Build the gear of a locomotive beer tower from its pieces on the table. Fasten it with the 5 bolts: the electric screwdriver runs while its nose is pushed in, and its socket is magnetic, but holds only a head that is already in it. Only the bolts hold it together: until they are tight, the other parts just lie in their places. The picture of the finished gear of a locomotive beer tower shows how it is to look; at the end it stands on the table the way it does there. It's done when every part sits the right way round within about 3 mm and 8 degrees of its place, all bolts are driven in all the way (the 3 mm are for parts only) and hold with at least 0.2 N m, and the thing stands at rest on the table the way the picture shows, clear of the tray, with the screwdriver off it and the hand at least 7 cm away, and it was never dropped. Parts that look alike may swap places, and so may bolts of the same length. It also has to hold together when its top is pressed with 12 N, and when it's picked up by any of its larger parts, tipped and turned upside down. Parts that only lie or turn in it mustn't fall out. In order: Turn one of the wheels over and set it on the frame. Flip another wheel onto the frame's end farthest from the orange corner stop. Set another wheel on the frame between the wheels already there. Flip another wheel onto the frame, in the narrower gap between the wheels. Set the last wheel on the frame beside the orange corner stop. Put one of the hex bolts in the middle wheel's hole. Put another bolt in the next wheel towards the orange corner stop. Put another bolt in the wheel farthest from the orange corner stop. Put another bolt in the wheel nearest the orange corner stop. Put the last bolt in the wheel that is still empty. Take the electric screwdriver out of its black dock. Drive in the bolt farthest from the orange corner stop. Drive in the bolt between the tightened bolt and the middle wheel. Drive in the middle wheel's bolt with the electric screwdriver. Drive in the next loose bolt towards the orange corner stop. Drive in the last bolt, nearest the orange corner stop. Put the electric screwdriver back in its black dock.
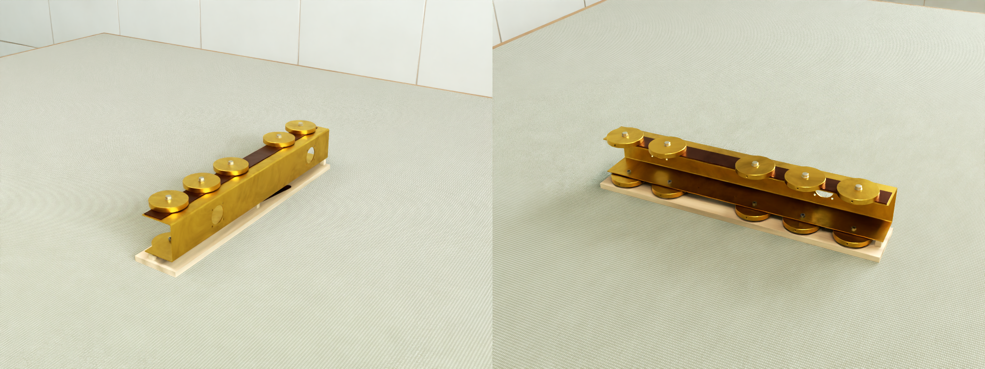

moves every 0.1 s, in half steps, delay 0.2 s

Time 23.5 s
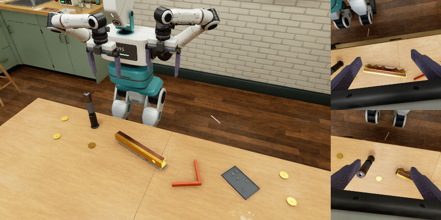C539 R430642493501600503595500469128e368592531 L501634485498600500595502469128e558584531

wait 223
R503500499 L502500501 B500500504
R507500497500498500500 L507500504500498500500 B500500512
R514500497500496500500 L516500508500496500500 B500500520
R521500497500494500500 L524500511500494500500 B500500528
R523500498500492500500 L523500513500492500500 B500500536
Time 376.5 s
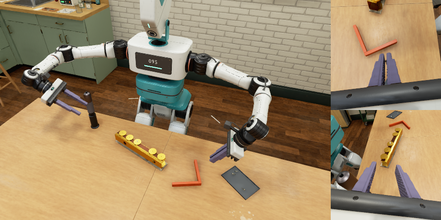C539 R406670457583554486468526409050e364638539 L554696405449585515522495597006e615639464

Re500506500 L420492523507502529500
L419490521506502530500e493506493
Re500504500 L421496522507502529500
L421494522506502530500e491512492
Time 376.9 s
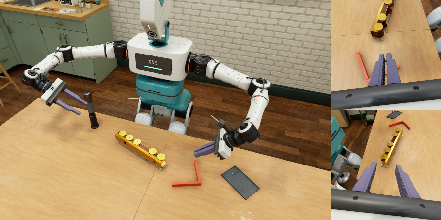C539 R406669457583554486468526409050e364637539 L536693410432570521525495597006e614641462

Re500508500 L420498523508502532500
L421496522506502530500e486516488
Re500506500 L420500523507502529500
L418500522506500530500e481522485
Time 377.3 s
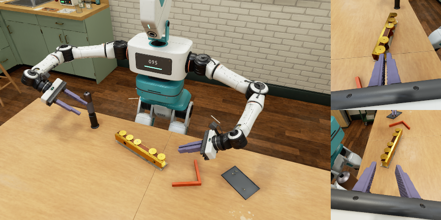C539 R406669457583554486468526409050e364637539 L518692415418552526528496596006e611645460

Re500508500 L418504522506500530500
L421504522506500528500e472532484
Re500506500 L427514523505500525500
L441518516503500521500e472536488
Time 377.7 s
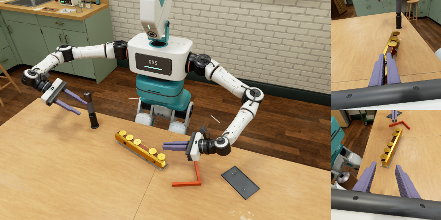C539 R406669457583554486468526409050e364637539 L500693420409531529529497596006e606653457

Re500506500 L458526513503500517500
L477522506501500510500e480518494
Re500506500 L491522503
L497514501500500500500e494504498
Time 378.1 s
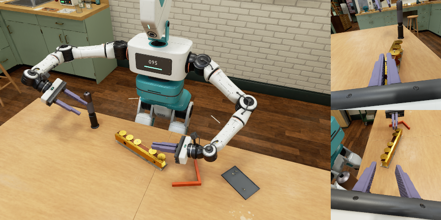C539 R406669457583554486468526409050e364637539 L490698423406519529530499595006e601660455

L499514502
hold
hold
hold
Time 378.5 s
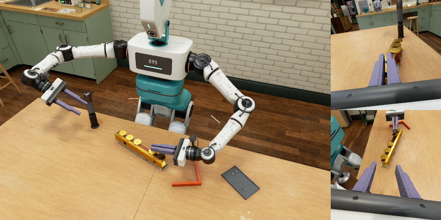C539 R406669457583554486468526409050e364637539 L490700423406518529530499595006e600661454

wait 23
L500502500
L500502500503500499500
L500504500
hold
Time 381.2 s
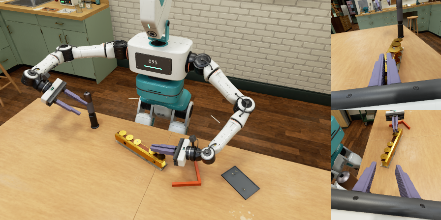C539 R406669457583554486468526409050e364637539 L490700423406519529530499595006e600661454

L501502498
L501502498
L502502501
hold
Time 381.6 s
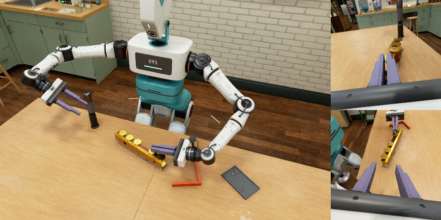C539 R406669457583554486468526409050e364637539 L490701423406518530530498595006e599661454

L500502500
hold
hold
hold
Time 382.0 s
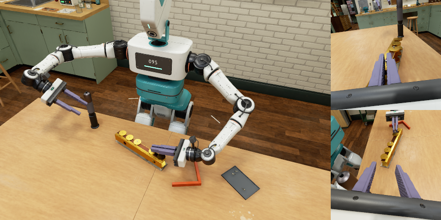C539 R406669457583554486468526409050e364637539 L490701423406518530530498595006e599662454

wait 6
L500502500
hold
L500502500
hold
hold
hold
hold
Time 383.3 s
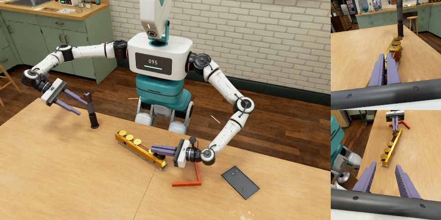C539 R406669457583554486468526409050e364637539 L490702423406518530530498595006e599662454

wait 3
L500502500
L500504500
L500504500497500501500
L500504500
hold
L500502500
